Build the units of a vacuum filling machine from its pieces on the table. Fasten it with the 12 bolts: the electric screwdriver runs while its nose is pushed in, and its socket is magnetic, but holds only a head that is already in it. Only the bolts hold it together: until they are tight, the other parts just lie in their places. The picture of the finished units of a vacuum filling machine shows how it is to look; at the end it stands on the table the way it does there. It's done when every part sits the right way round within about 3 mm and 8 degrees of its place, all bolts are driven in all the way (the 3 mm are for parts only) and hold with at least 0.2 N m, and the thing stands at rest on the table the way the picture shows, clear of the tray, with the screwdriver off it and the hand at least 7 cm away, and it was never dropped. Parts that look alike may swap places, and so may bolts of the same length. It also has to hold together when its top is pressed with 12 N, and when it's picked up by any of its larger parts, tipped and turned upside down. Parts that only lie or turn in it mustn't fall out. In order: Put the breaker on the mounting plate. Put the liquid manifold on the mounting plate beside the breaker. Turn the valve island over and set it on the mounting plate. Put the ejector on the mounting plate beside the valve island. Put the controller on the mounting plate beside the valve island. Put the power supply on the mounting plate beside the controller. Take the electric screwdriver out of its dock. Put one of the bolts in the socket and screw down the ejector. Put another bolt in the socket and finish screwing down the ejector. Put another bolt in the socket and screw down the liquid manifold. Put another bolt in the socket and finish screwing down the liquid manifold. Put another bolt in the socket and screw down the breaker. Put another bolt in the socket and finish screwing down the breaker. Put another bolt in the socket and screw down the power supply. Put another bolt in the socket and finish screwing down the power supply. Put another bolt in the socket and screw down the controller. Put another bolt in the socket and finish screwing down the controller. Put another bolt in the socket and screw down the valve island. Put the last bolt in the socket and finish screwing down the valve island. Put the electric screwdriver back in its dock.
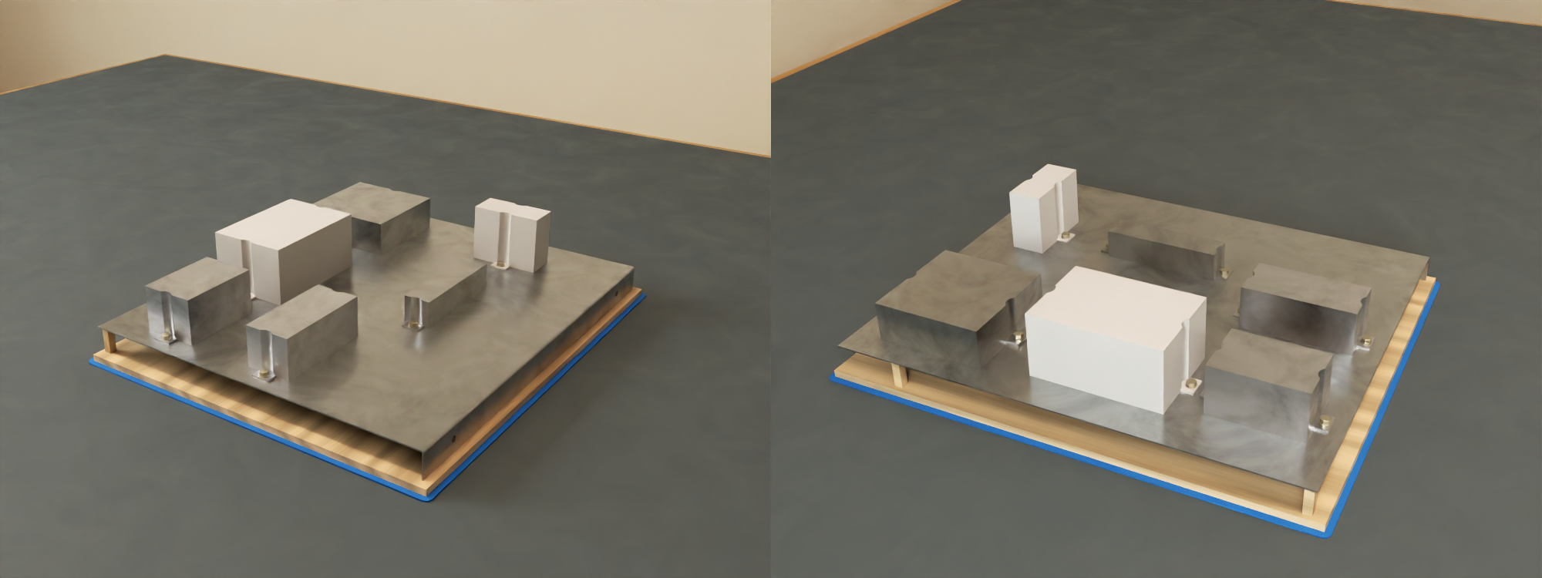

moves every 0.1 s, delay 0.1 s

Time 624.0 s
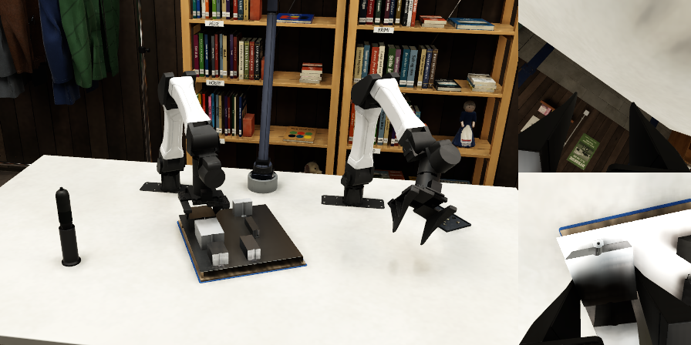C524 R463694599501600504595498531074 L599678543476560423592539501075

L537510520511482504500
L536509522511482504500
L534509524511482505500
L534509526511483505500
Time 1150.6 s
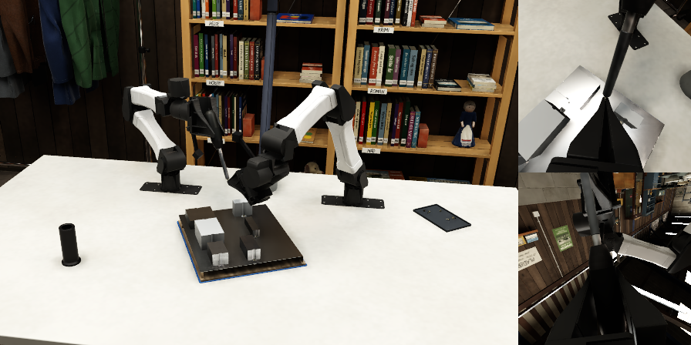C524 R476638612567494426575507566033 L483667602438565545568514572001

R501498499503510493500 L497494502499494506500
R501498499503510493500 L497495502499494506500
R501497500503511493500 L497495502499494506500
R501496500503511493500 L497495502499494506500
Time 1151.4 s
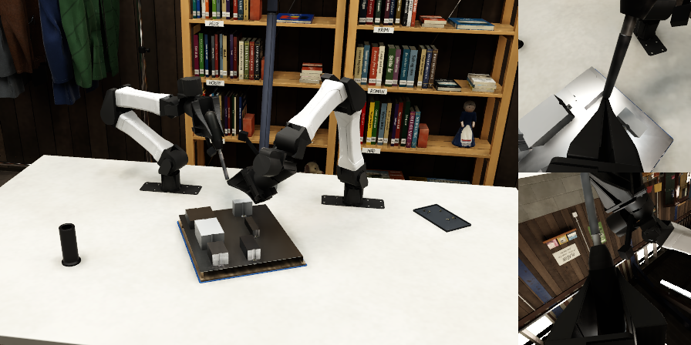C524 R475638611541494409590491542033 L482668602427562529552524582001

R502490499500505492500 L500500497498496502500
R502488499498502492500 L501504496499497500500
R502488500 L501505496
L501503498
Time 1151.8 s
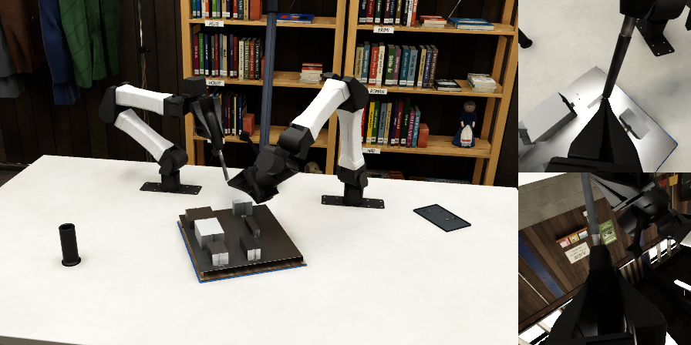C524 R475638611536495407592488537033 L483669601425562525549526583000

L501503498
R502487500
hold
hold
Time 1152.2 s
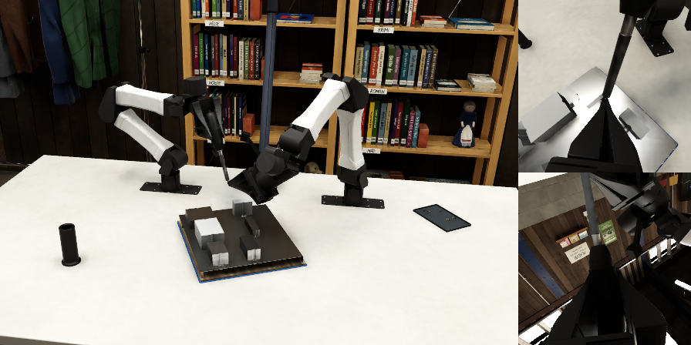C524 R475638611536495407592488537033 L483669601425561525549526583000

hold
hold
hold
hold
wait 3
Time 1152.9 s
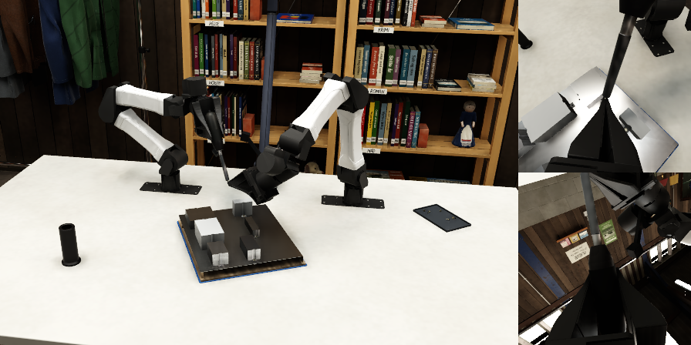C524 R475638611536495407592488536033 L483669601425561525549526583000

hold
hold
hold
hold
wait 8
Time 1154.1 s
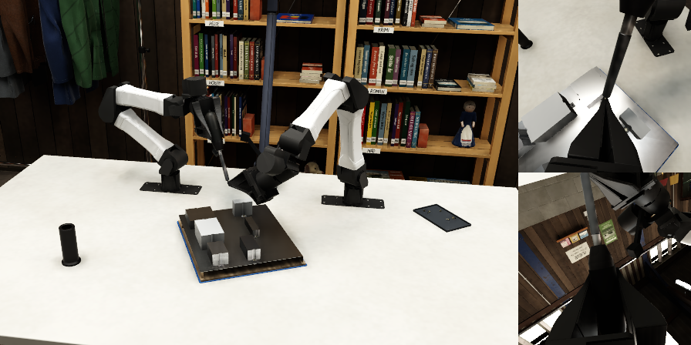C524 R475638611536494407592488536033 L483669601425561525549526583000

hold
hold
hold
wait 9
R502488500 L500502499499500499514
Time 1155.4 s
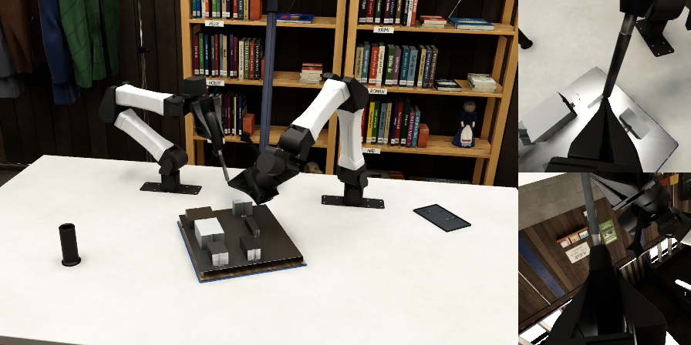C524 R475638611536494407592488536033 L483669601425561525549526583000

R502488499497499495500 L500501500500500500510
R502489499
L500500500
R501488501 L500501500
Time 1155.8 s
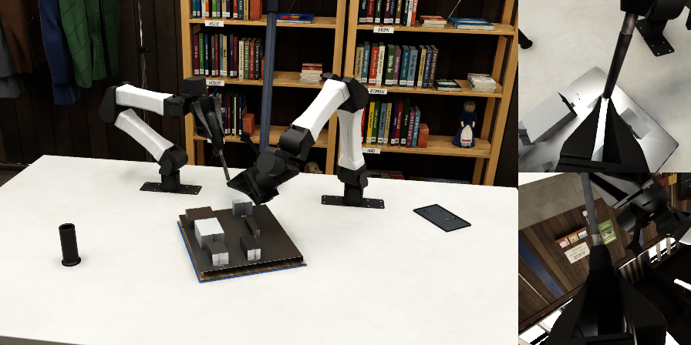C524 R475638611536494407592488537033 L483669601425561525549526583010

R501486502 L500502499
R499487498499499500500 L503502498
R496492491501498506500 L506502496
R493501485504497511500 L510500495
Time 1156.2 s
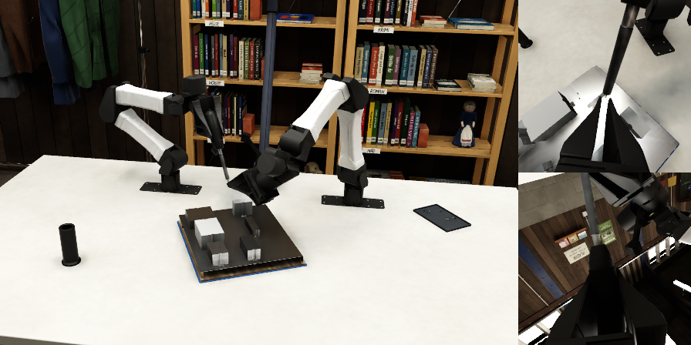C524 R475638610538497407592492538033 L484670601425561525549526583010

R489509482507497513500 L513496494
R485515483510497512500 L514494494
R482517486513496510500 L511494495
R480517491515496507500 L507496497
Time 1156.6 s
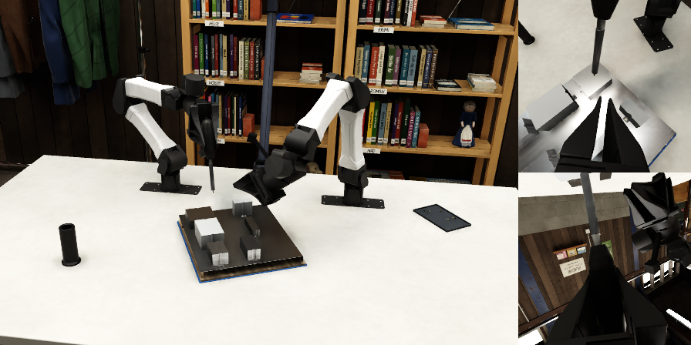C524 R469646604540519410591504541033 L488668598425561525549526583010

R480517494517496504500
R483517497514497501500
R489517497508498499500
R495514496502499498500
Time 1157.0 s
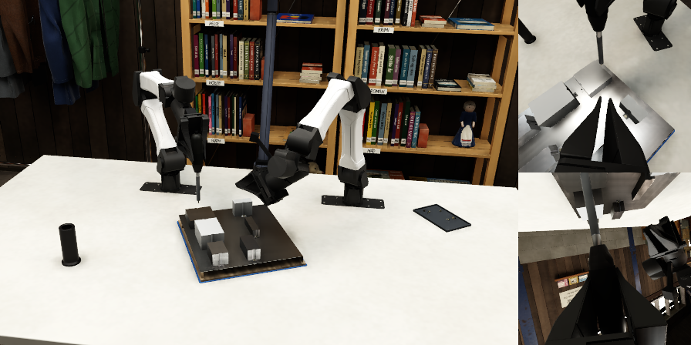C524 R462656604541542419589500546033 L489668598425561525549526583010

R500510495
R502504494 L500498500500501501500
R503498494
hold
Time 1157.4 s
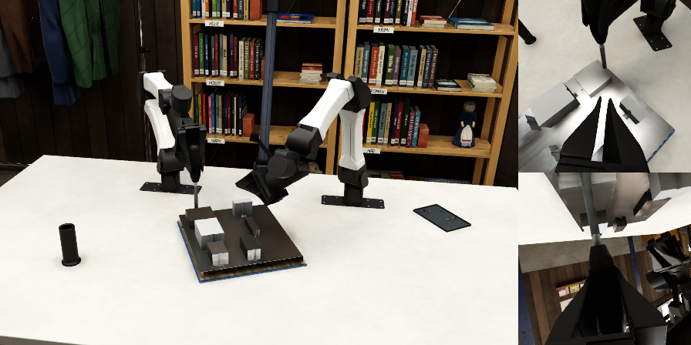C524 R461663604541544420589499546033 L489668598425561525549526583010

hold
R503490494
hold
hold
hold
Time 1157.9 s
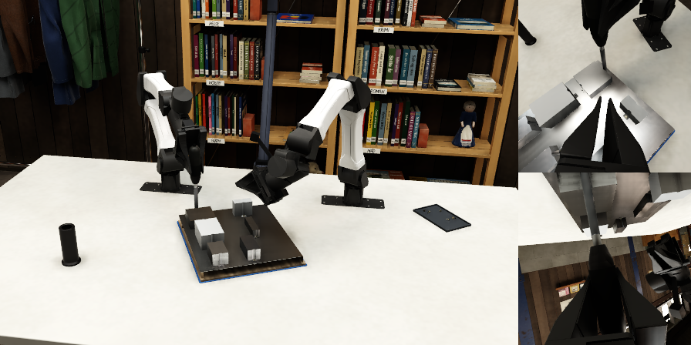C524 R461663604541544420589499546033 L489667598425561525549526583010

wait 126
R505488492 L504502498498500500500
R507488489 L509504494495501500500
R507488488 L517507487490501499500
R505488488 L526509480485502499500
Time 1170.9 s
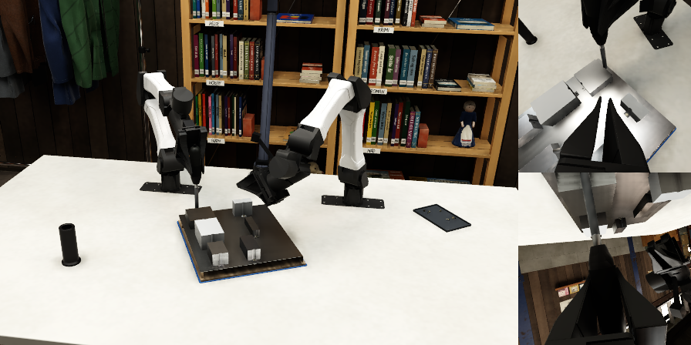C524 R462663603542544420589499546033 L491668596425562523550530582010

R503488490495501497500 L534511476482502498500
R504487491 L538512476480503497500
R504487492 L541513478480504496500
R504488492 L544515479480505495500
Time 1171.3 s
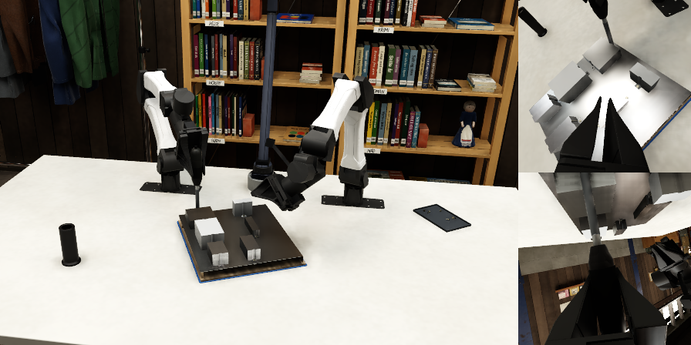C524 R462664603541546421589498545033 L503673588427568510553546571010

R504488492 L545516481481505494500
R504488492 L546516483481506493500
R504488492 L548516485481506492500
R504489492494500498500 L550516487482507491500
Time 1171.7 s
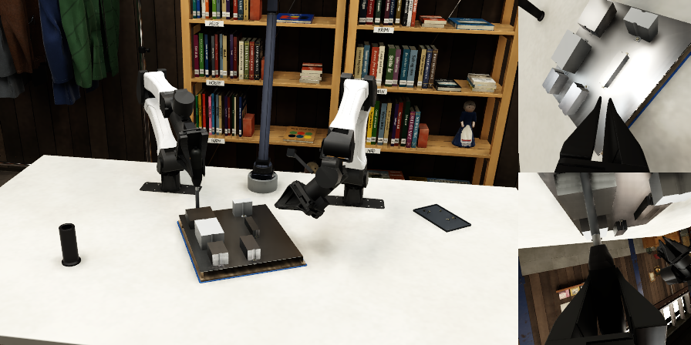C524 R462665603541546421589498545033 L520678581434575497562557554010

R503490494 L552515488483508490500
R502493496495500498500 L554514490484508489500
R501496500497500498500 L555513493485509488500
R500500502499500500500 L555513496486510487500
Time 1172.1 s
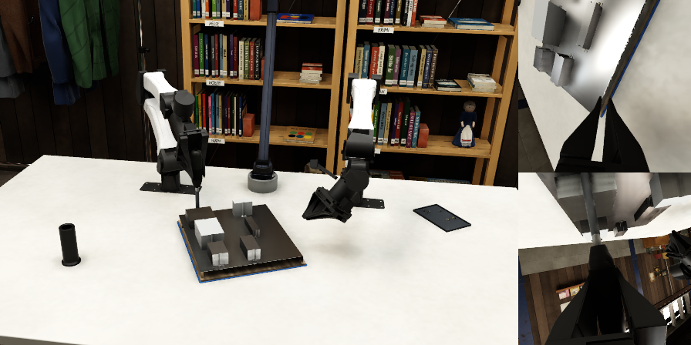C524 R462666603541545421589499545033 L540684577443581486574558534010

R499502503 L555513499487510487500
L557512502488511486500
L558511506490511486500
L559510510491512485500
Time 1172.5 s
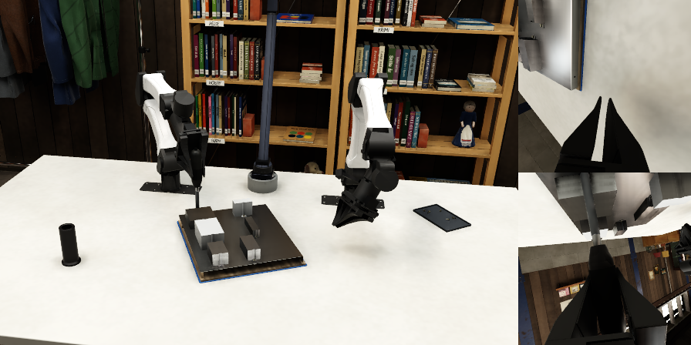C524 R462666604541544420589499545033 L561689577456587478587547515010

L559509514492513485500
L558508517493514485500
L557507519495514486500
L557507521497514486500
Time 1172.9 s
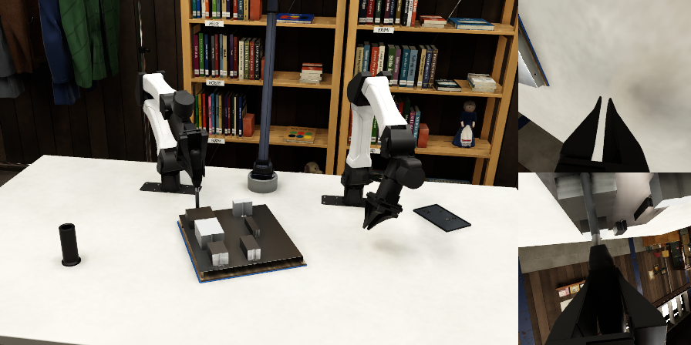C524 R462666604541544420589499545033 L583692582470592475595530495010

L555506524498515486500
L552505527499516486500
L549503531501516486500
L546502534502516487500
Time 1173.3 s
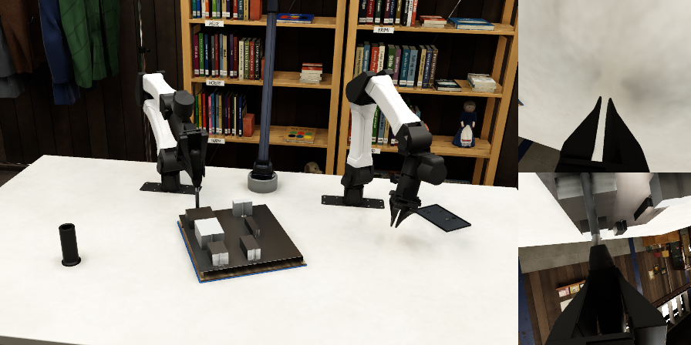C524 R462666604541544420589499545033 L603694591483596478596512476010

L544500537504517488500
L540500537505518490500
L538499539506519491500
L536499540506519492500
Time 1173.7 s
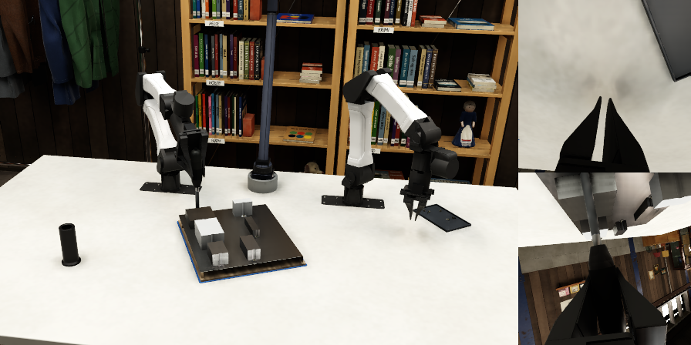C524 R462666604541544420589499545033 L619694605493599486590500456010

L532498541507519493500
L528498541508519494500
L522501540508518496500
L517504538508517498500
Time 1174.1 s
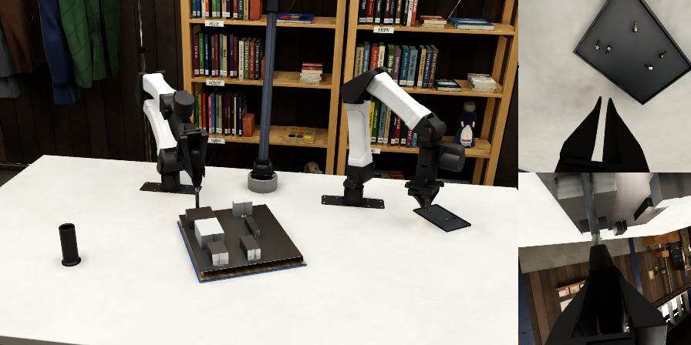C524 R462666604541544420589499545033 L631694620500600496576497435010

L511508527506512499500
L506512513
L502512504
L501509501
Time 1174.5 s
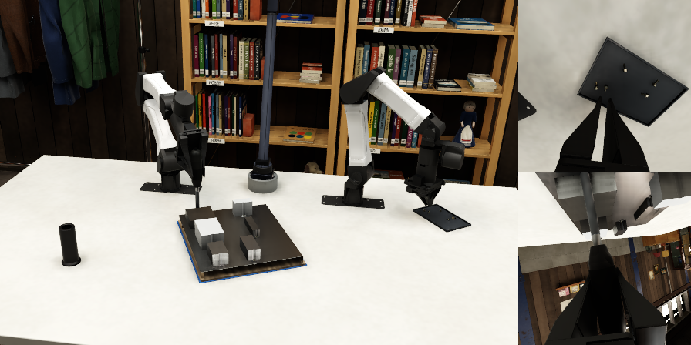C524 R462666604541544420589499545033 L634697629501600502567501426010

hold
L501502500
hold
hold
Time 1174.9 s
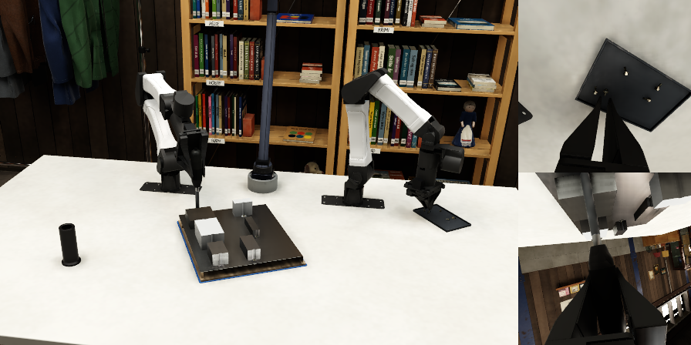C524 R462666604541544420589499545033 L634699629501600502567501426010

hold
hold
hold
hold
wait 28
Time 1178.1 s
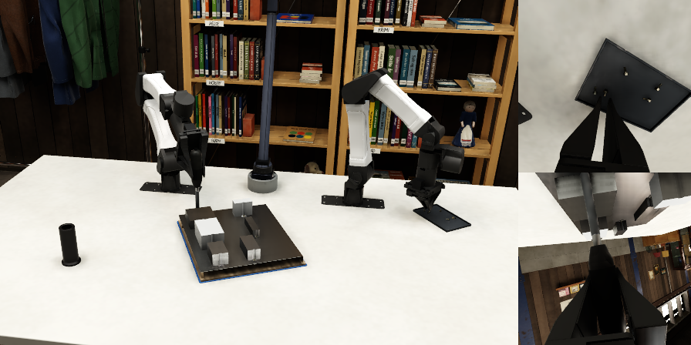C524 R462666604541544420589499545033 L634699629501600502567501426010

hold
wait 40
L500501500
L500503499501501500500
L500504499
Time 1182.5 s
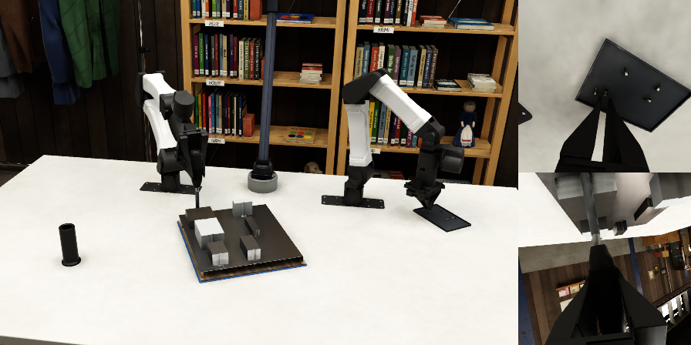C524 R462666604541544420589499545033 L634699629501600502567501426010

L499506499501501500500
L499506500
L500506500
L500506500
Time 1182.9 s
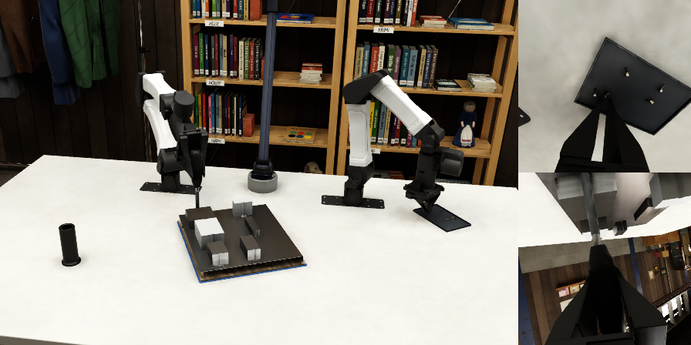C524 R462666604541544420589499545033 L634701629501600503566502425010

L499506499
L499506499
L499506499499500501500
hold
